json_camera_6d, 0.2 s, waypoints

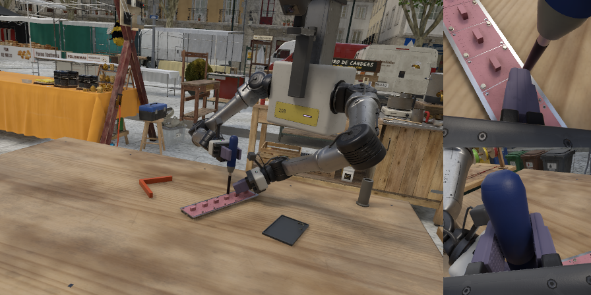R 42 24 1106, 49 28 -83, -87 6 -50, 31. L 58 148 1140, -91 41 5, -7 -29 95, 0. Base. Camera 501, 9 -96 -28
{"right": {"position": [0.042, 0.024, 1.106], "rotation": [0.089, -0.959, -0.267, -0.866, 0.058, -0.496], "gripper": 0.031}, "left": {"position": [0.058, 0.148, 1.140], "rotation": [-0.404, -0.867, -0.293, -0.074, -0.288, 0.955], "gripper": 0.000}, "base": [0.000, 0.000, 0.000]}

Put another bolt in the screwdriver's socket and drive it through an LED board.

{"right": {"position": [0.041, 0.029, 1.107], "rotation": [0.096, -0.961, -0.260, -0.865, 0.049, -0.499], "gripper": 0.000}, "left": {"position": [0.059, 0.151, 1.141], "rotation": [-0.402, -0.867, -0.294, -0.083, -0.285, 0.955], "gripper": 0.000}, "base": [0.000, 0.000, -0.001]}
